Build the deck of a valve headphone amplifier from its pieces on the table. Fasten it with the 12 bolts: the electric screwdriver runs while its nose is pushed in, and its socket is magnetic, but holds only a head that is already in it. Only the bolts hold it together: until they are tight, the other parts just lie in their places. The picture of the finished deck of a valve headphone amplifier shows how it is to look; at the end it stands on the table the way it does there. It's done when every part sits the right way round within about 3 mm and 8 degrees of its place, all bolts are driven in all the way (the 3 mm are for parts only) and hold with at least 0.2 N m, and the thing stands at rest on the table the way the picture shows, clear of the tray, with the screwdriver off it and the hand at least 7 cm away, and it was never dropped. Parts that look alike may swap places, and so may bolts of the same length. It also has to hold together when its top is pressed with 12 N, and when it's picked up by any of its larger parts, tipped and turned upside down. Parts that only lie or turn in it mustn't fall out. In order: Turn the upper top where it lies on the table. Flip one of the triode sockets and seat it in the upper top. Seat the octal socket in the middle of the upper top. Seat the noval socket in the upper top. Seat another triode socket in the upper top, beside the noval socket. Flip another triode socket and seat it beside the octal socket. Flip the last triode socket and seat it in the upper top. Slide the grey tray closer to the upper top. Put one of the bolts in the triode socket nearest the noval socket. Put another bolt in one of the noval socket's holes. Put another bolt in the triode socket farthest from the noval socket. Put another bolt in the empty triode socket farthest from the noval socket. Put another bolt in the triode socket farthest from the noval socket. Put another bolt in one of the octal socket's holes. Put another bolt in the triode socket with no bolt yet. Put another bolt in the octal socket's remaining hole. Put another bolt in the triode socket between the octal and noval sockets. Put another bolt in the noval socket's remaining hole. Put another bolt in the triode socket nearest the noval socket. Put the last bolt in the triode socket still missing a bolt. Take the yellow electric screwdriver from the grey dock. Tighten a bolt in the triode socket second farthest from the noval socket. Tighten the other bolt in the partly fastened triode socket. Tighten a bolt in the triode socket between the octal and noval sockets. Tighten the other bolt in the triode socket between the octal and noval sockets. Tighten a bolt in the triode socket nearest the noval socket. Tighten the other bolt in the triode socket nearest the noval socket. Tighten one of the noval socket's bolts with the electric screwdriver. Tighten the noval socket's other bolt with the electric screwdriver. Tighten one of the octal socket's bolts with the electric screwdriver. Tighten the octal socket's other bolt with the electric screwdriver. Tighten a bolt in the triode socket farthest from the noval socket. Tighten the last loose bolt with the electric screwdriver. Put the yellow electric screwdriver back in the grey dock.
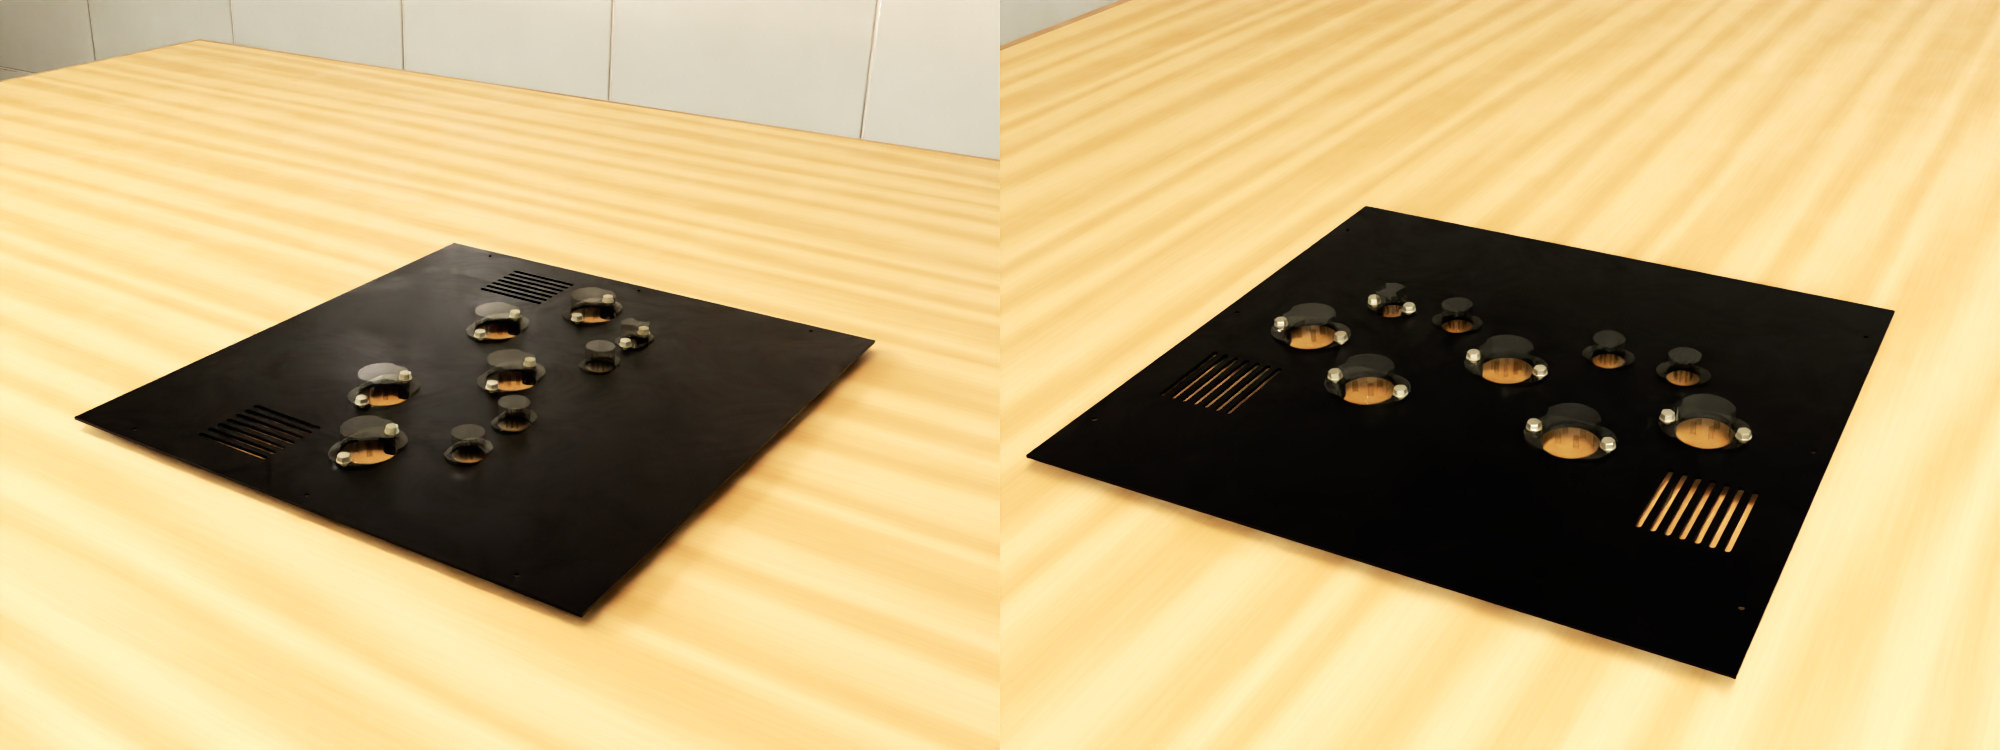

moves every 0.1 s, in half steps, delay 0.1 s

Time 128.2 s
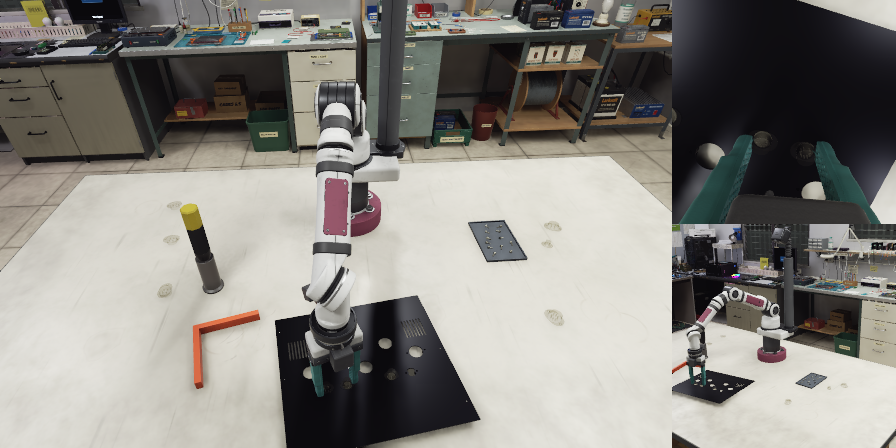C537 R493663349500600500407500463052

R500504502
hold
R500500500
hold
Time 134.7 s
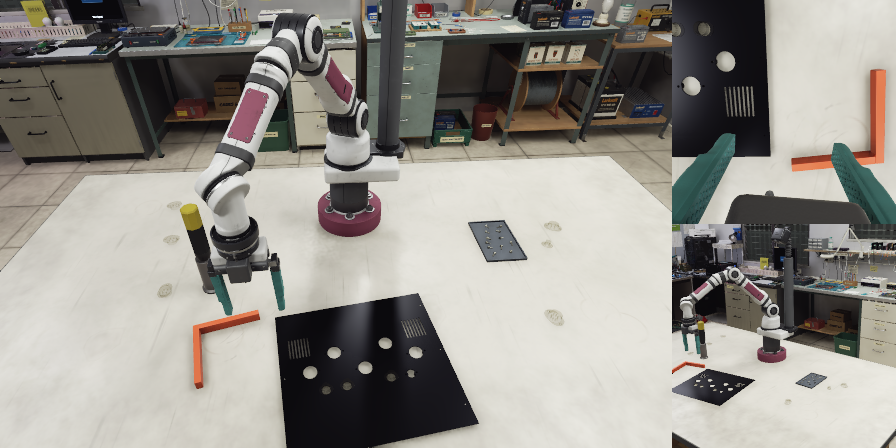C537 R456635372502600502400502495079

R406486557502526500500
R406490557502526502500
R404496557502526502500
R404500555502526502500
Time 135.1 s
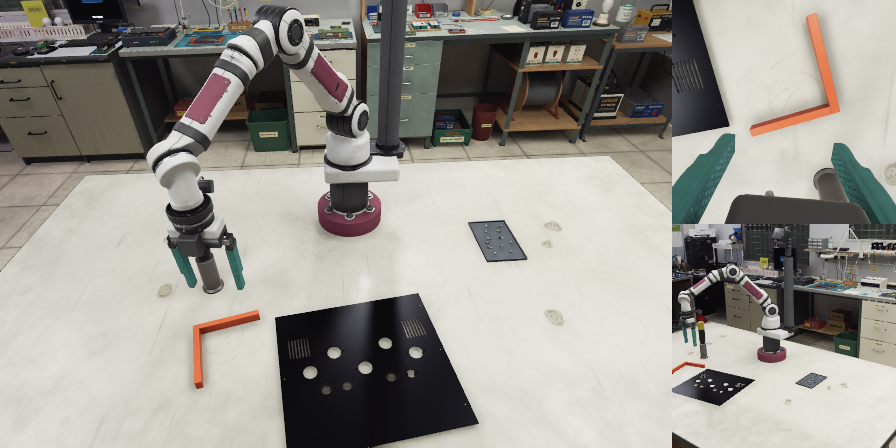C537 R437632383502600501401502513079

R404506557502526502500
R406512557502526502500
R410518558500524502500
R410526558500524502500
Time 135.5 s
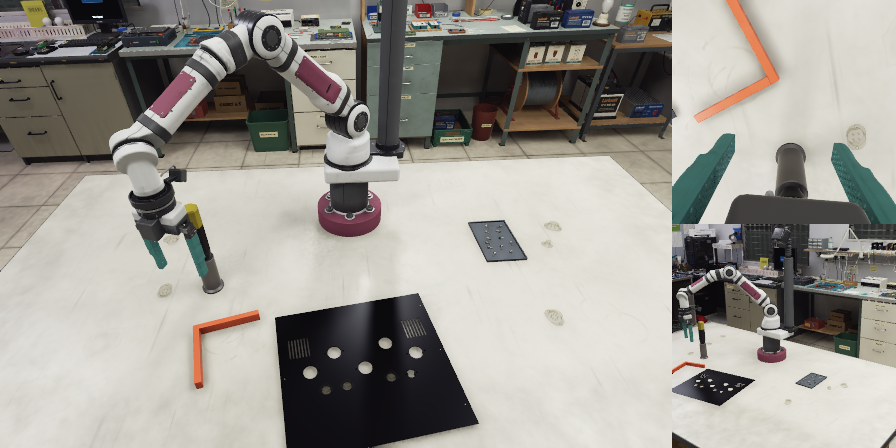C537 R418633395503600501405502531079

R412532554500522504500
R415538550500522504500
R430546542500518504500
R447556531500512504500
